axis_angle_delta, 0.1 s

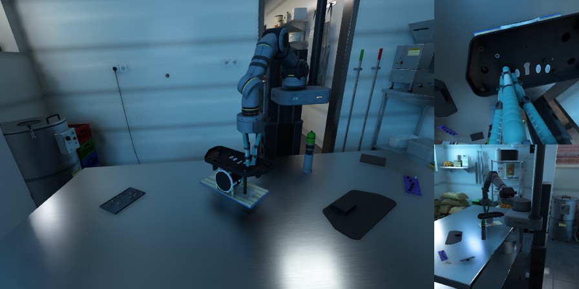R 536 -350 126, 0 0 -100, -26 -97 0, 14. Base. Camera 1286 -502 512, -93 3 -37, 5 100 -5

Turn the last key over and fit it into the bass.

position: 0.0 0.0 -0.4; gripper: 0.4
